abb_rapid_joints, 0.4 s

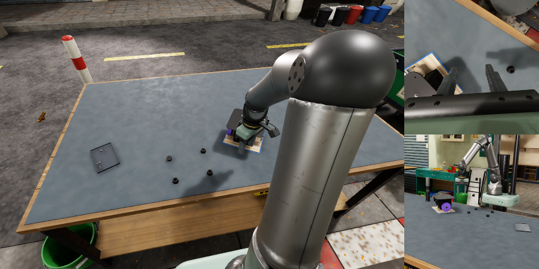R joints 23 18 8 117 -4 46 -46, 456 -121 131, -1 0 -100, -54 84 1, 50. Torso joints 441. Base. Camera 12 135 694, 69 -13 -71, -18 -98 0
MoveAbsJ [22.8,18.1,7.8,116.7,-3.7,46.2,-45.6], vmax, fine, tool0;
g_MoveTo 49.8;
Set_torso [440.5];
Set_base [0.0,0.0,0.0];

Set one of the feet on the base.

MoveAbsJ [21.4,18.2,13.6,120.9,-6.6,42.0,-60.5], vmax, fine, tool0;
